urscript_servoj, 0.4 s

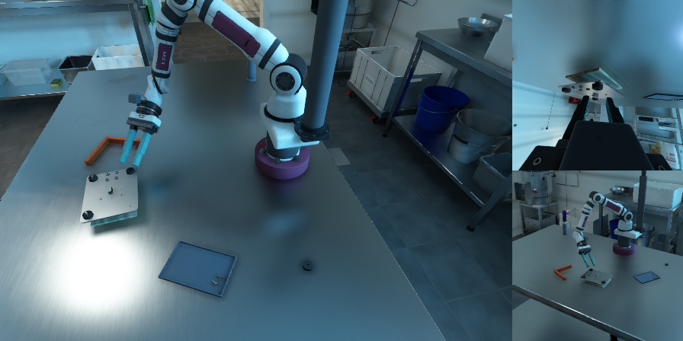R joints 28 52 106 58 69 8, 444 -7 74, 41 73 -55, -87 49 0, 32. Camera 218 646 588, -15 -72 -68, -98 20 0
servoj([0.4937, 0.8990, 1.8448, 1.0120, 1.2096, 0.1334])
rq_move(154)

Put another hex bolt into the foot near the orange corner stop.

servoj([0.3195, 0.7984, 1.9425, 1.0146, 1.0673, 0.2077])
rq_move(213)
